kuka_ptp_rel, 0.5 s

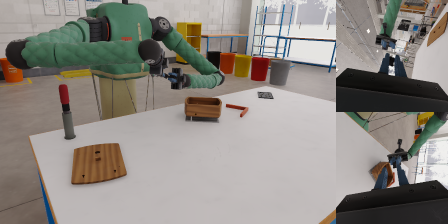R joints 78 49 -79 105 -39 80 7, 651 -105 272, -58 64 -50, -37 35 86, 26. L joints 31 45 -61 131 110 16 21, 601 -24 228, 53 -79 31, 23 -22 -95, 15. Torso joints 647. Camera 1578 -705 477, -78 53 -34, 56 83 1

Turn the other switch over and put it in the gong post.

R: PTP_REL {A1 0.01, A2 -0.03, A3 -0.01, A4 0.04, A5 -0.04, A6 -0.05, A7 0.05}
L: PTP_REL {A1 -2.96, A2 -11.79, A3 0.94, A4 -3.70, A5 -8.86, A6 6.25, A7 -1.60}
L: GRIP(8.1)
